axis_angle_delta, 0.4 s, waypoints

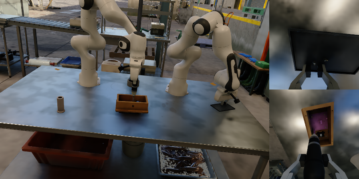R 446 24 981, 0 0 -100, -100 8 0, 34. L 208 687 779, -4 -1 -100, 52 -86 -1, 14. Camera 1668 50 1460, -91 -2 -40, -6 99 9

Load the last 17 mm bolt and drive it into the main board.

right position: 0.0 0.0 -0.3; rotation: 0.76 0.22 -0.62 0.1; gripper: 2.4
left position: 0.0 0.0 0.0; gripper: 1.4
